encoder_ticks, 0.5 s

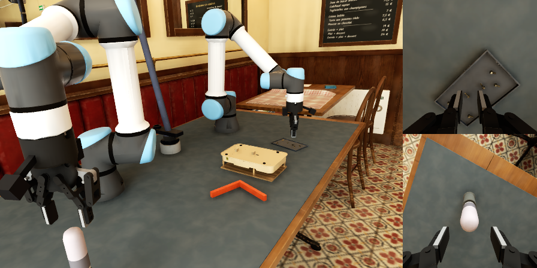R joints -51 3 104 107 90 12, 473 -719 994, -1 1 -100, -89 -45 1, 61. L joints -10 4 132 136 90 18, 480 358 827, 0 1 -100, 46 -89 -1, 23. Camera 913 -887 1257, -59 74 -32, 79 61 -6
1464,2080,3230,3261,3070,2184,61,1935,2092,3547,3593,3075,2247,23

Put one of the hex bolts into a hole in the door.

1464,2080,3230,3261,3070,2184,61,1945,2097,3520,3569,3075,1894,23
